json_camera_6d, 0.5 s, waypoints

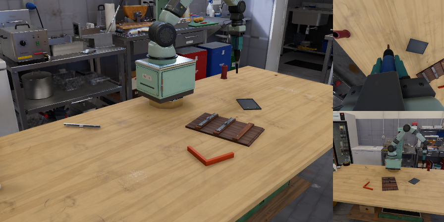R 414 -375 1828, 8 93 35, 47 27 -84, 36. Camera 647, 0 -92 -40
{"arm": {"position": [0.414, -0.375, 1.828], "rotation": [0.881, -0.231, 0.414, 0.467, 0.274, -0.841], "gripper": 0.036}}

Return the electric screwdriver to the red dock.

{"arm": {"position": [0.406, -0.453, 2.001], "rotation": [0.715, -0.292, 0.635, 0.698, 0.264, -0.665], "gripper": 0.000}}
